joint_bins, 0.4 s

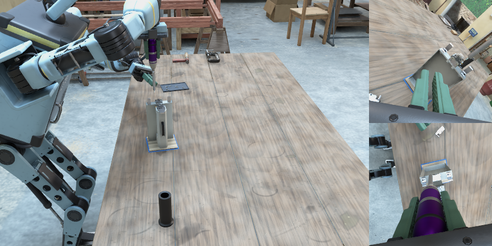R joints 137 15 -86 90 -69 99 -23, 459 -21 372, -1 0 -100, 99 17 0, 32. L joints 39 50 -30 134 -124 36 25, 448 111 199, 55 -78 -29, -65 -62 44, 8. Torso joints 420. Base. Camera 533 -1383 831, 3 87 -49, 100 -4 -1

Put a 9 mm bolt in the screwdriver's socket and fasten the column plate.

121 162 127 147 121 130 112 1 130 152 151 101 189 165 206 22 129 128 128 128
